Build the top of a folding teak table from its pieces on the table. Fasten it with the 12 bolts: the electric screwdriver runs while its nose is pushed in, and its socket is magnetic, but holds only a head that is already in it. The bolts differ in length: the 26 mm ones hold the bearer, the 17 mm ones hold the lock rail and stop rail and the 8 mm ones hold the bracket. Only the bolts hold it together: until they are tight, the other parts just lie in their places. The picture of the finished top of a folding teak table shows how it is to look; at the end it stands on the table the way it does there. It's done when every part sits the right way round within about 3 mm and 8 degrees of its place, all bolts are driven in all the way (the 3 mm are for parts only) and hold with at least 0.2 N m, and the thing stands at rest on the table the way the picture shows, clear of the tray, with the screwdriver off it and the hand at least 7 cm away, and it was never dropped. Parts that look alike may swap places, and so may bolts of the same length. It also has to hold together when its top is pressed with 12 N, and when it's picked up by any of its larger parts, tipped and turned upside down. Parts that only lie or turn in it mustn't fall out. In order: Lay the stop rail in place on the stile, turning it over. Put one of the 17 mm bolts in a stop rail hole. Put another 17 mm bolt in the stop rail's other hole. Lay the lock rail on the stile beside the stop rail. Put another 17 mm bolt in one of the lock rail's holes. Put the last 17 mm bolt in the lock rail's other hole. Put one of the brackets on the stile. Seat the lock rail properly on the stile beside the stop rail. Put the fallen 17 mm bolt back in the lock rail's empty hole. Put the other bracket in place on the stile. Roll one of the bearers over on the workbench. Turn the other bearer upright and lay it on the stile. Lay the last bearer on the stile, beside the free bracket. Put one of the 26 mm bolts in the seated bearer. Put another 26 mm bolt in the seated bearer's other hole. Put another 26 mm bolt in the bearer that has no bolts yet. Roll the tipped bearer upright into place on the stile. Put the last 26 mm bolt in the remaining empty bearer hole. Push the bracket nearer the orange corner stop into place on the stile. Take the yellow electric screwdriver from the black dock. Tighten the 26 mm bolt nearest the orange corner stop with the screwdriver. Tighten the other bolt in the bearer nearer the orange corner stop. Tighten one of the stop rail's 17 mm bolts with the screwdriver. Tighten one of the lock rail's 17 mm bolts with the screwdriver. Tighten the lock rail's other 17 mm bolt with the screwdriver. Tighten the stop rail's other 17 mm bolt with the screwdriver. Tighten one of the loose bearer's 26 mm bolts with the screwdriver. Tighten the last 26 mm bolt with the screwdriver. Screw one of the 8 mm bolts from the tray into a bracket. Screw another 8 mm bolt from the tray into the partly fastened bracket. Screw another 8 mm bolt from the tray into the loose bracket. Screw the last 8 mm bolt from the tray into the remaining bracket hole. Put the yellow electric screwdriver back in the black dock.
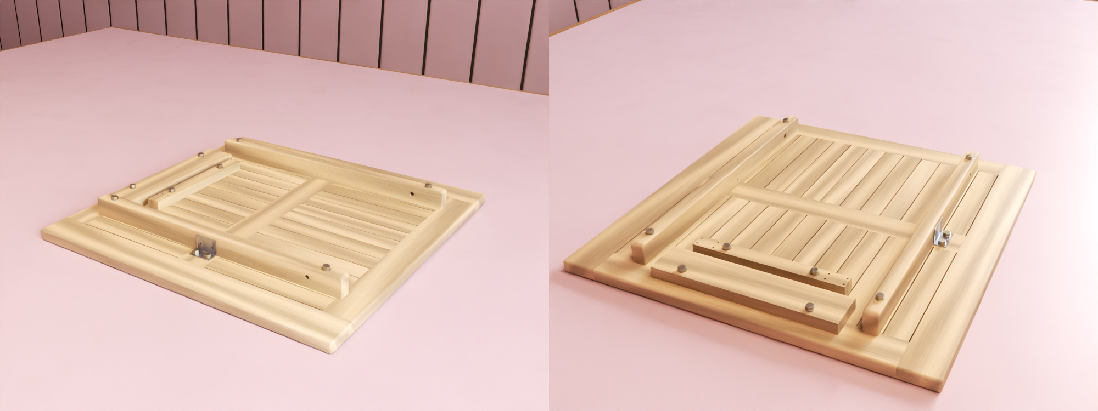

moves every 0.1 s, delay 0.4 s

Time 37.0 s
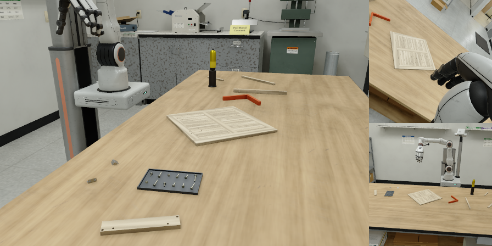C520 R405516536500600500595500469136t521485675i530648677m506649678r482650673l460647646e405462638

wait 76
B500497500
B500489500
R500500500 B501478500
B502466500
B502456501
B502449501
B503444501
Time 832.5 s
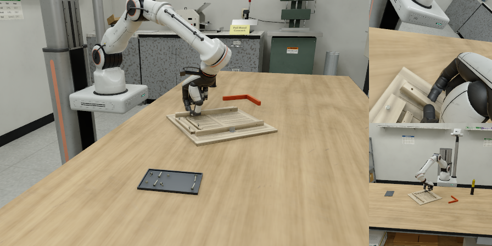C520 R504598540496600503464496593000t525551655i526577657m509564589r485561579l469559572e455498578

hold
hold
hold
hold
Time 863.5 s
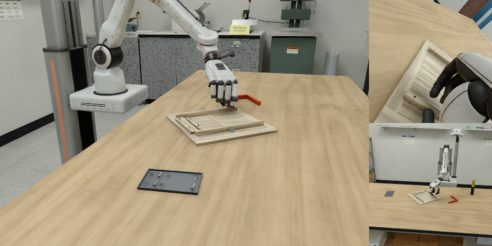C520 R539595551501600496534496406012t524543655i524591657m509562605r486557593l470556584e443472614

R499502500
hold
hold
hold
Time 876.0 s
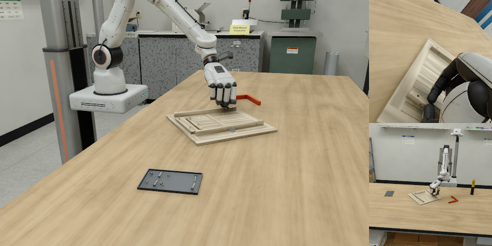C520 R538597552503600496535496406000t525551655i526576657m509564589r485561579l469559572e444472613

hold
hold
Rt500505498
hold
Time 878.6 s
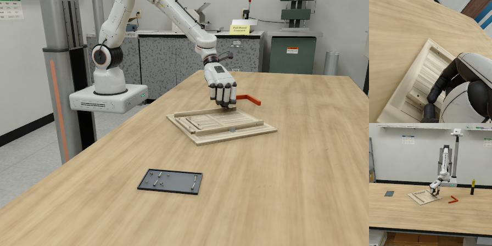C520 R538597552503600496535496406000t525552655i526576657m509564589r485561580l469559572e444472613

hold
hold
hold
hold
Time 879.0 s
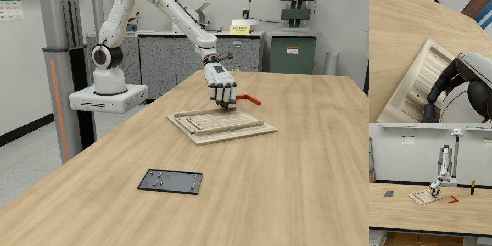C520 R538597552503600496535496406000t525552655i526576657m509564589r485561579l469559572e444472613

hold
hold
Rt500503499i500497499
Rt500501500i500501500m500499502r500499501l500499501
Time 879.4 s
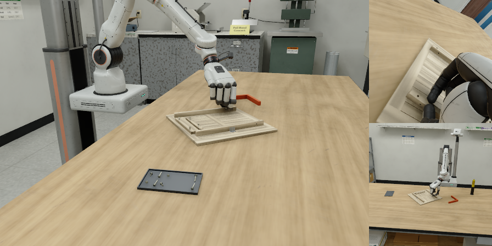C520 R538597552503600496535496406000t525551655i526576657m509564589r485561580l469559572e443472613

R499500500t500499500i500502500
Rt500498500i500504500r500499502l500499502
Rt500497500i499504500m500500501
Rt500493500i499508500m500499506r500498506l501499505
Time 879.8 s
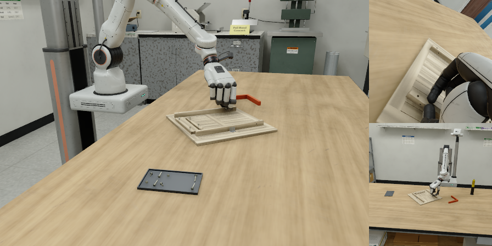C520 R538597552503600497535496406000t525551655i526576657m509564589r485561579l469559572e444472613

Rt500491500i499511500m500500508r500499508l501499506
Rt500494500i499509500m500500509r500499508l501498508
Rt500498500m499500508r501499507l501499506
Rl501499505
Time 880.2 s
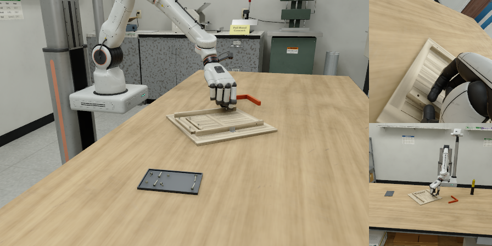C520 R538598552503600497535496406001t525550655i526580657m509563591r485560581l468558574e444472613

hold
Rm500500502r500500501
hold
hold
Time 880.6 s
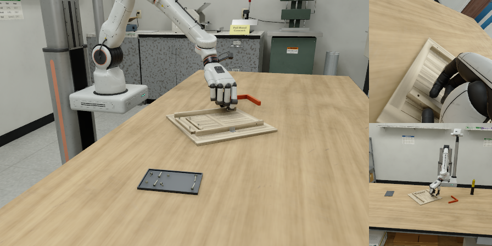C520 R538598552502600497535496406013t525542655i525591657m509563601r485558591l470556582e444472613

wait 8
R499497500
R499493500
R499488500
R499483500
R500479500
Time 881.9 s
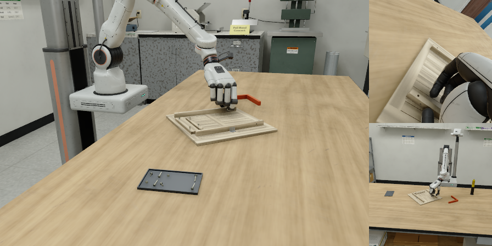C520 R538598552502600497535496406013t525542655i525591657m509562605r486557593l470555584e444472613

R500476500
R499479501
R499488501
R499497500
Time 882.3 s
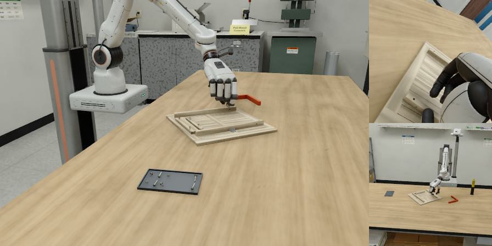C520 R538592552503600496535496406013t525542655i525591657m509562605r486557593l470555584e441471614

hold
hold
hold
hold
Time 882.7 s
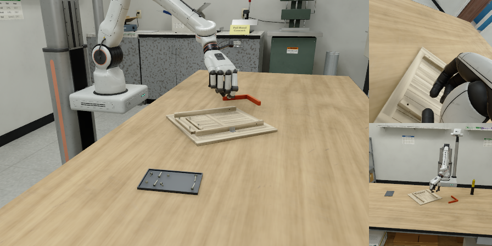C520 R538585552503600496535496406013t525542655i525591657m509562605r486557593l470555584e438469616

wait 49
Rt500495506i499507509m500500507
Rt499479518i499525519m499505531
Rt498458521i502543520m497537561
Rt501453514i505546510m499569562
Rt499464503i507527502m500580539
Rt498482498i508509499m503547511
Rt497492498i506505499m502524500
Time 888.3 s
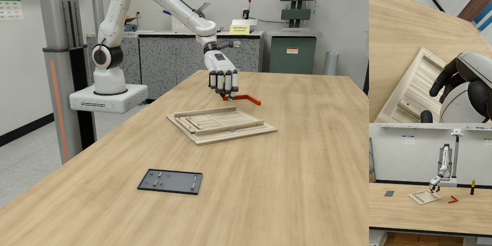C520 R538585552503600496535496406018t525540658i524596663m509561609r486557593l470555584e438469616

hold
Rm501506500
hold
R492498498t500510501i500495501m500493500
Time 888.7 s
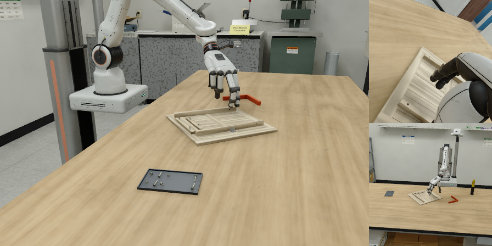C520 R538585552502600497535496406134t523487676i531644678m508641678r486557593l470555584e438469616

R477497494500501500500t500516501i500490501m500487500
R465496491500502500500t500516501i500488500m500487500
R461495490499502500500t500513500i500493499m500487500
R462496490499502500500t500513500i500492499m500487500
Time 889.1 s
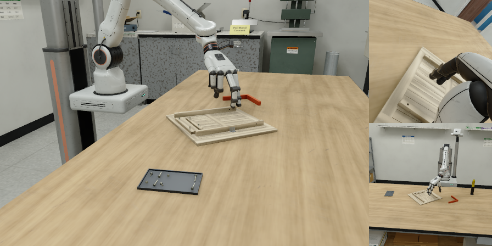C520 R538585552503600496535496406136t521484675i534649677m509649678r486557593l470555584e438469616

R462497489499503500500t500514500i500489500m500487500
R462497489t500514500i500488500m500488500
R461496489500502501500t500512500i500488500m500488500
R469496492500502501500t500510500i500488500m500488500
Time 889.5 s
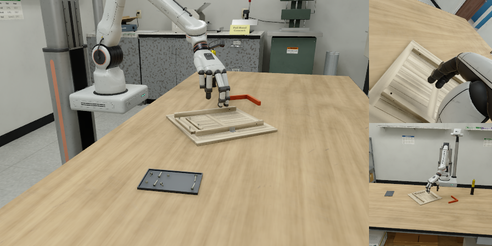C520 R526584549503600496533495406112t521502676i534635678m509634677r486557593l470555584e429466618

R484498496t500509500i500488500m500488500
Rt500508500i500488500m500488500
Rt500508500i500488500m500489500
R501500501t500508500i500488500m500489500
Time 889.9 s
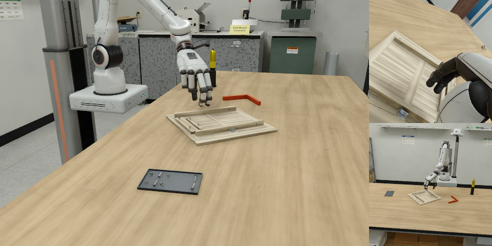C520 R509583544503600495530494405080t521519676i534622678m509618678r486557593l470555584e418463621

Rt500508500i500488500m500489500
Rt500509500i500488500m500496500
Rt500508500i500495500m500496500
Rt500503500i500496500m500498500
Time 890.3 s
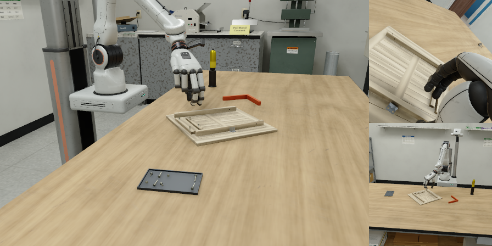C520 R505582543502600495529494405055t521529676i534607678m509603678r486557593l470555584e416463622

Rt500503500
Ri500496500l500500499
Rt500506499i499496499m500497499r500500497l500501497
Rt501509498i499495499m500495499r500500496l501500496
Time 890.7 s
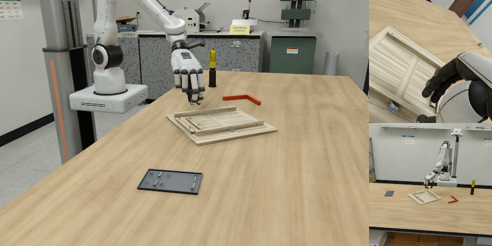C520 R505582543502600495529494405033t521539677i534593678m509594678r486557593l470555584e416463622

Rt500499500i500502500m500500501r500500501l500500501
Rm500502501
hold
hold
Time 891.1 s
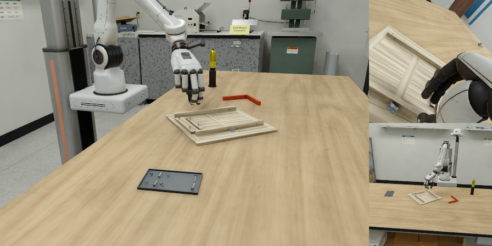C520 R505582543502600495529494405027t522542676i534589678m509591677r486557593l470556583e416463622

hold
hold
hold
hold
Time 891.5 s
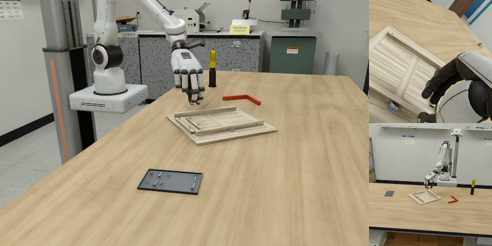C520 R505582543502600495529494405028t521542676i534591678m509591678r486557594l470556584e416463622

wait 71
R502501501
R508507502
R512512503
R513515504499500501500
R511514503
R506512502
R501510500
R498509500
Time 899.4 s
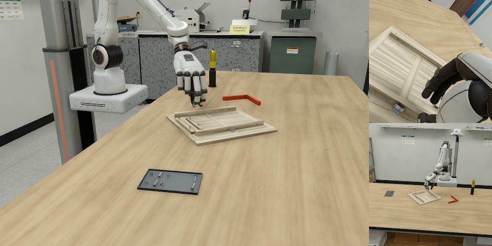C520 R508585544502600495529495405028t521542676i534591678m509591678r486557594l470556584e420464620

R499508500
R499506500
R499504501
hold
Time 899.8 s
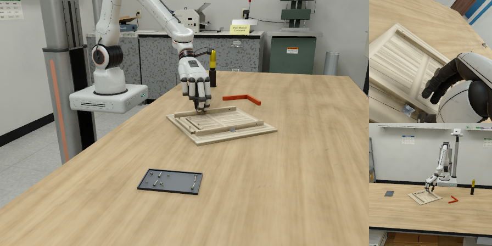C520 R512591545501600494529494405028t521542676i534591678m509591678r486557594l470556584e425465617

hold
hold
hold
hold
